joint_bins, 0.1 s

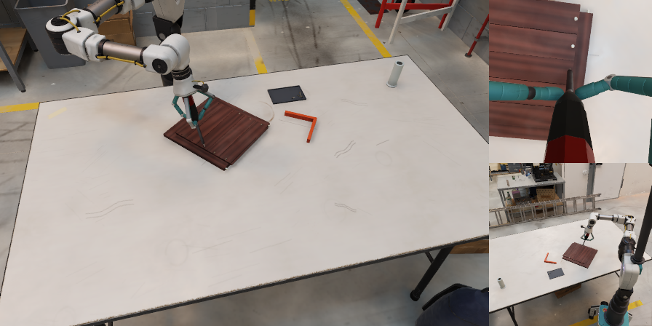R joints 103 102 -98 106 -96 79 -48, 409 -552 873, 20 -6 -98, -61 -79 -8, 18, tips 0 -15 166, 12 6 166, -15 7 166. Torso joints 288. Base. Camera 903 -1390 1783, -23 61 -76, 93 36 1

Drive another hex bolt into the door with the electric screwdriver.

128 128 128 128 128 128 128 4 128 128 128 128 128 128 128 128 128 128 128 128 128
